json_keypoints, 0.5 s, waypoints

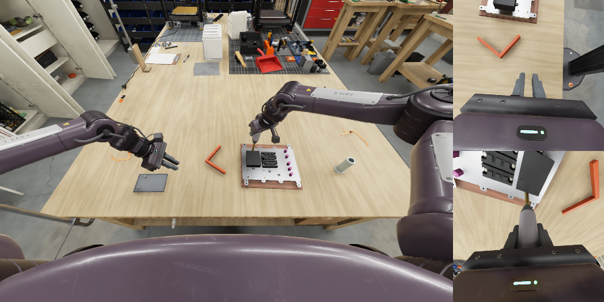R 616 -141 176, 35 15 -92, -38 92 0, 36. L 435 211 178, 0 -56 -83, -100 0 0, 15. Base. Head 0 55. Camera 128 1 720, 57 0 -82, 0 -100 0
{"right": {"points": [573.7, -159.1, 286.8, 626.5, -167.1, 175.8, 605.1, -115.6, 175.9]}, "left": {"points": [434.9, 277.3, 277.4, 417.2, 210.6, 177.7, 451.9, 210.6, 177.6]}, "base": [0.0, 0.0, 0.000], "head": [-0.002, 0.959]}

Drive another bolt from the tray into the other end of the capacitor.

{"right": {"points": [574.1, -159.0, 281.5, 619.7, -150.7, 170.4, 612.0, -132.3, 170.4]}, "left": {"points": [435.0, 277.0, 277.5, 417.4, 210.5, 177.7, 452.0, 210.5, 177.6]}, "base": [0.0, 0.1, 0.000]}
